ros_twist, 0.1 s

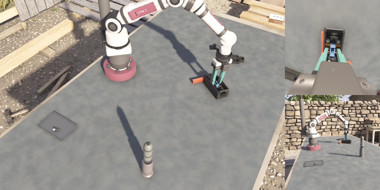R 448 -218 44, 0 -2 -100, -99 -14 0, 30. Camera -66 -1007 880, 13 67 -73, 98 -18 0

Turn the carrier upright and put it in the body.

twist: {linear: {x: 0.000, y: 0.000, z: 0.000}, angular: {x: 0.00, y: 0.00, z: 0.00}}
gripper: {position: 0.031}
